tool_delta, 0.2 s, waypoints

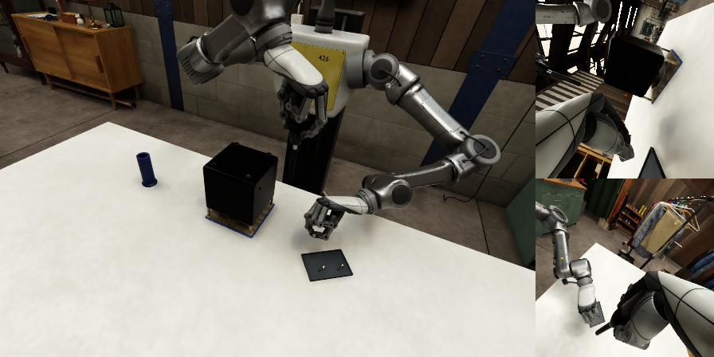R 79 246 485, 0 100 1, 80 0 -60, 27, tips 15 27 134, 26 70 135, 7 70 135, -12 47 60. L 155 533 453, -49 71 -51, 86 48 -16, 0, tips 19 -44 122, 20 -57 123, 7 -48 70, -11 -46 62. Base. Camera 599, 4 62 79, 100 -7 0

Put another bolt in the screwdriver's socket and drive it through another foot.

R511533518499500480485t504530490i498486496m499487495r500500500 L501495497504490515501t499495498i501504498m500500500r500500500 B500500500
